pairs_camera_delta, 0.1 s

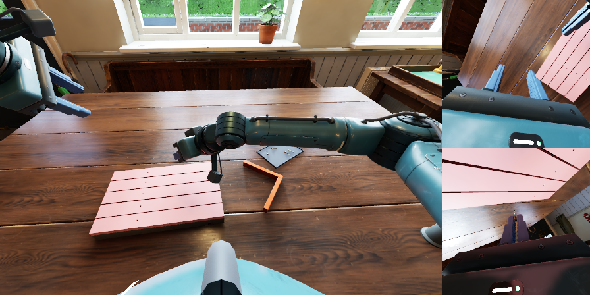R -118 21 502, -66 27 70, -66 23 -71, 6. L -298 -99 367, 11 15 98, 38 91 -18, 48. Base. Head 0 42. Camera 448, 0 -74 -67

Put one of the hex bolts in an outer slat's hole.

R: position x=-49 y=+7 z=-17 rotation rx=+11.2 ry=-5.6 rz=-0.4 grip=-6 | L: position x=+0 y=+0 z=+0 rotation rx=+0.1 ry=+0.0 rz=+0.0 | base forward=+0 left=+0 turn_left=+0.0 | head pan=+0.0 tilt=+0.1
